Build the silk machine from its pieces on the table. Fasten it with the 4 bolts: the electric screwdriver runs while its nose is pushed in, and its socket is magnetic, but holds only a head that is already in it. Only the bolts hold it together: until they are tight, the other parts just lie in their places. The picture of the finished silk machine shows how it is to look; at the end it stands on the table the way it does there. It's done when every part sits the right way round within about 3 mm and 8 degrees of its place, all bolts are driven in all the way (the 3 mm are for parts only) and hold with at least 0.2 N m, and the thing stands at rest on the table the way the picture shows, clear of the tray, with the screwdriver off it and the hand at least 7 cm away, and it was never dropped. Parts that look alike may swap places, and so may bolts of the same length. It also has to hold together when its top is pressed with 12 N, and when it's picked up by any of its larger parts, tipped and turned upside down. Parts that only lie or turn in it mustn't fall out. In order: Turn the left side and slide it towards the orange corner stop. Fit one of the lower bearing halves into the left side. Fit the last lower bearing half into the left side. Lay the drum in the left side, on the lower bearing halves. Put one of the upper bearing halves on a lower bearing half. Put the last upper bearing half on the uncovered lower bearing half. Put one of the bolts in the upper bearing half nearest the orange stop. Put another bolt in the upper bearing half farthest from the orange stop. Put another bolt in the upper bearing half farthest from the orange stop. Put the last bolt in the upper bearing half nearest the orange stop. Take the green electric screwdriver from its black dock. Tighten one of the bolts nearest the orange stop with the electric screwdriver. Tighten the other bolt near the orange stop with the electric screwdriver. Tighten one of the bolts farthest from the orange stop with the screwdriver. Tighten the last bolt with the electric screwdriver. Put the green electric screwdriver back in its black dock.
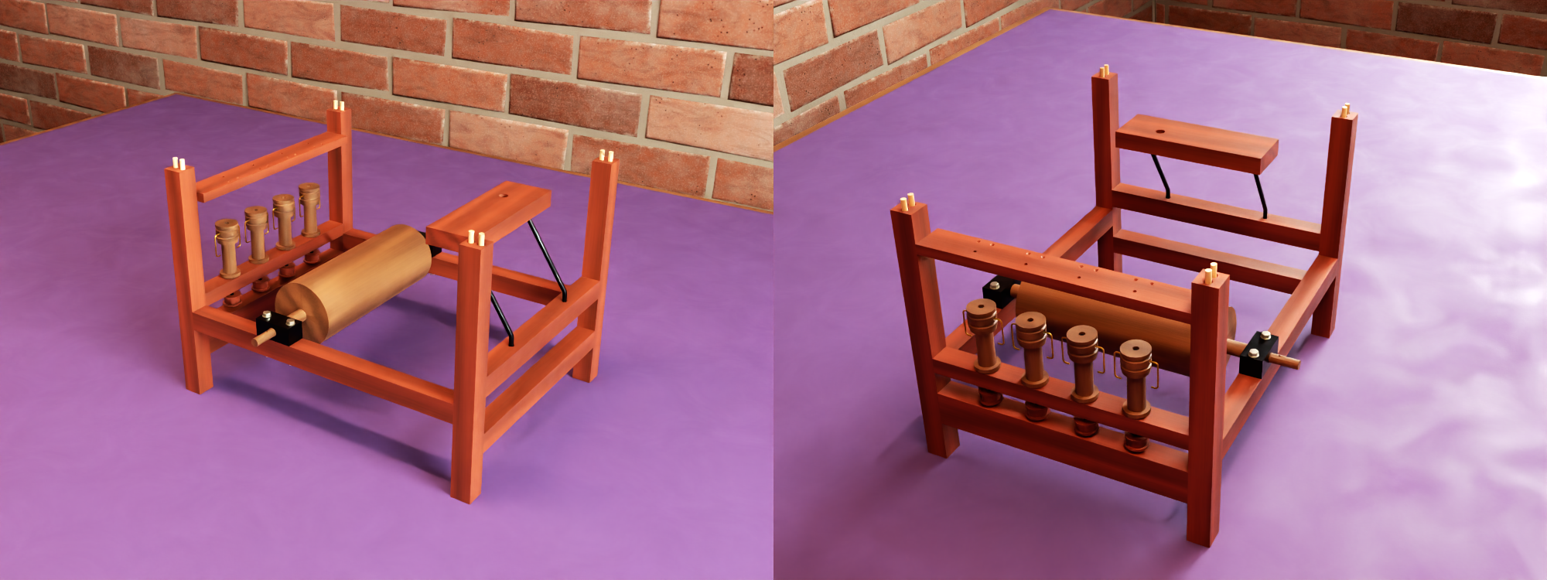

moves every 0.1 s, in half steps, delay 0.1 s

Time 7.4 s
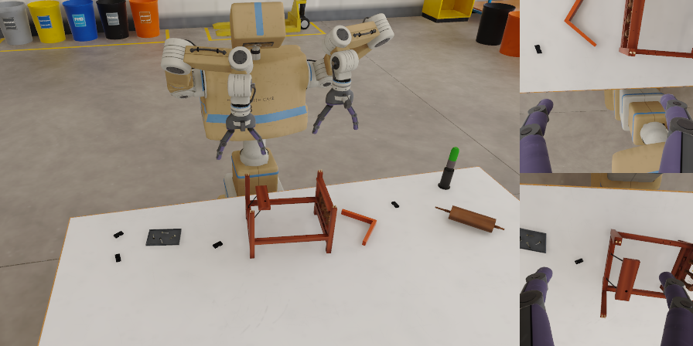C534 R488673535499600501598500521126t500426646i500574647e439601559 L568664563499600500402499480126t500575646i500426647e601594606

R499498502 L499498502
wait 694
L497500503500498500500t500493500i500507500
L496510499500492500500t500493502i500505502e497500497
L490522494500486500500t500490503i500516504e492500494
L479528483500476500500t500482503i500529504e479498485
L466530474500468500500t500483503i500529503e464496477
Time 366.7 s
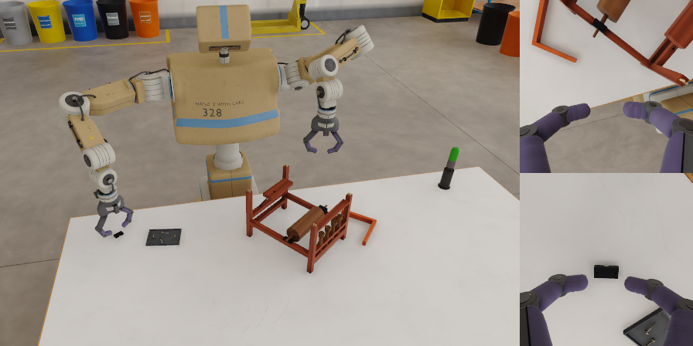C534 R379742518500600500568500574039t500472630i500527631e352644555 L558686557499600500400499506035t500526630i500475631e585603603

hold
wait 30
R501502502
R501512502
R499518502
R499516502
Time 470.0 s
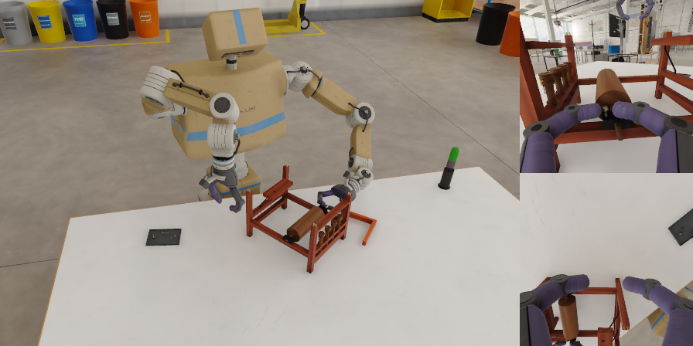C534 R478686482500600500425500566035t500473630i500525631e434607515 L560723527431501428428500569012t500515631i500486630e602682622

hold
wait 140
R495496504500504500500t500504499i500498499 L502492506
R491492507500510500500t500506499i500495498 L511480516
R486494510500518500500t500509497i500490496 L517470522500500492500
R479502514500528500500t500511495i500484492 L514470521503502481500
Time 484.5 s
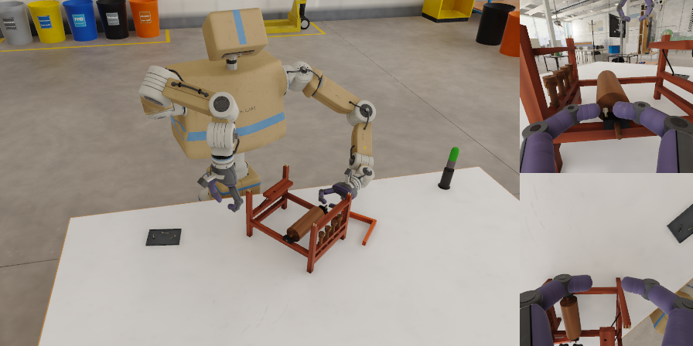C534 R477685482500600500429500570028t500478629i500523630e433607515 L562721529431501428428500569013t500515631i500486630e604680624

R473508516500534500500t500509496i500486494 L509472516504502470500
R471514516500538500500t500510496i500485493e470504490 L504472515507504465500e526428511
R473516516500538500500t500505499i500494499 L501470516507504465500
R476516517500538500500t500504501i500496502e476500496 L501470518507506465500
R476516517500536500500t500494505i500509508 L501470518509508464500
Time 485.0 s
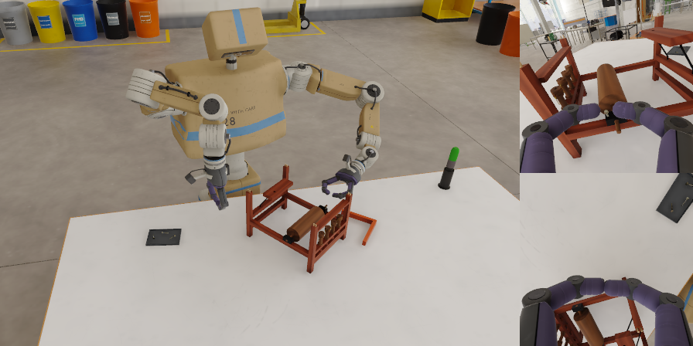C534 R471688486500600500456500590000t500491625i500505623e424608512 L564714533433524430432517571013t500515631i500486630e611663630

R473516516500538500500t500494505i500509507 L499468519509508464500
R473518516500538500500t500495503i500507505 L499468517507510465500
R473520516500536500500i500503502 L498470515507510467500
R474520518500538500500 L497470513509512466500
R474518518500538500500 L497470513511512466500e500452485
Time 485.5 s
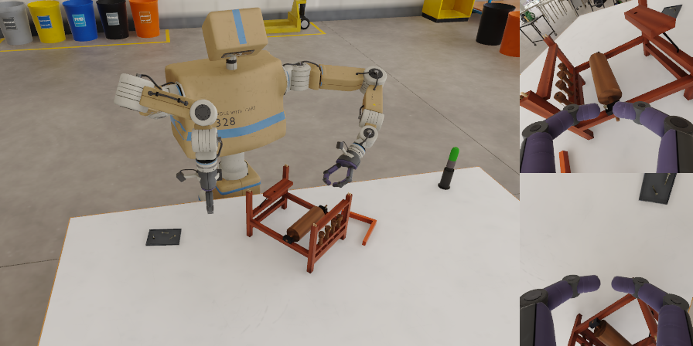C534 R465694490499600500490500599011t500485630i500513630e416610510 L565707538440549437446532578013t500515631i500486630e613650635

R475518515500538500500 L497470513511512466500
R475518515502538499500 L498470515509514466500
R475518515502538499500e477510494 L498468515510516468500
R475516515500536500500 L497470513512516470500
R477516515500538500500 L496470514512516470500
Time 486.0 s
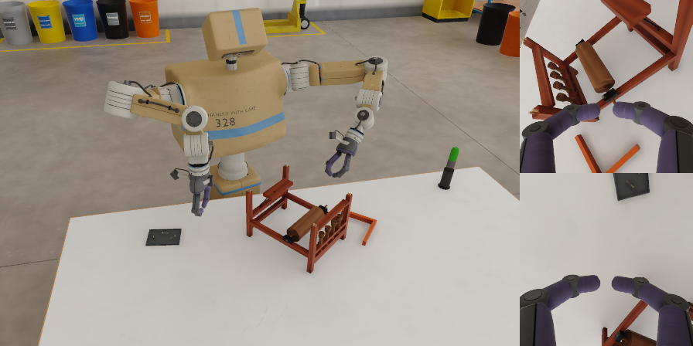C534 R458699494499600500526500597011t500485630i500513630e409614509 L565700542452572450467539586013t500515631i500486630e612639632

R475520515500538500500 L494470516512516470500
R475520515500536500500 L494470516515518471500
R476520517500536500500 L494470514515518471500
R478520517500538500500 L494470514515520471500
R478520517500538500500 L494468516515520473500
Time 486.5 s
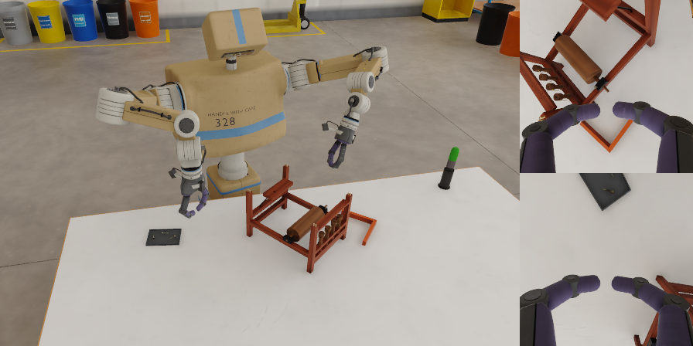C534 R452705498499600500558500582011t500485630i500513630e403618507 L565693546467588465492534594013t500515631i500486630e609625623

R478518517500538500500 L494468516518520474500
R480518516500538500500 L494470516518520474500
R479520514500538500500 L492474517518520474500
R477520515500538500500e484510501 L492474517518520476500e451448458
R477518515500538500500 L495474518518520476500
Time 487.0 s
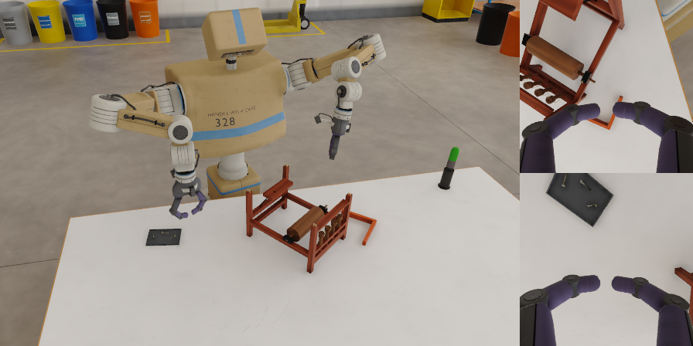C534 R446711501499600500583500556011t500485630i500513630e397623507 L564686551485598485517518597013t500515631i500486630e600612612

R477518515500536500500 L495480520519520478500
R479520514500536500500 L495492518516518483500e453468467
R479520514500538500500 L497510511511512488500
R480518516500538500500 L500518506507506494500e482494480
R480520516500538500500
